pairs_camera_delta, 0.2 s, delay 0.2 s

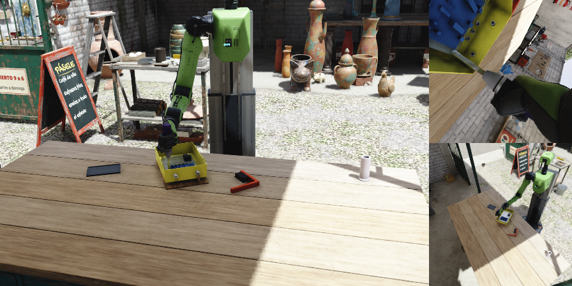R -234 14 1750, -68 42 -60, 73 39 -56, 0, tips 37 65 102, 20 35 72, 6 34 71, -9 30 67. Base. Camera 1590, -3 -93 -37

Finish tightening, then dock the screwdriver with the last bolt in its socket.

position x=+3 y=-4 z=-1 rotation rx=+0.3 ry=+0.0 rz=-0.1 thumb thumb_x=-3 thumb_y=+7 thumb_z=-5 index index_x=+2 index_y=+10 index_z=-19 middle middle_x=+1 middle_y=+8 middle_z=-16 ring ring_x=-1 ring_y=+12 ring_z=-17 | base forward=+0 left=+0 turn_left=+0.0
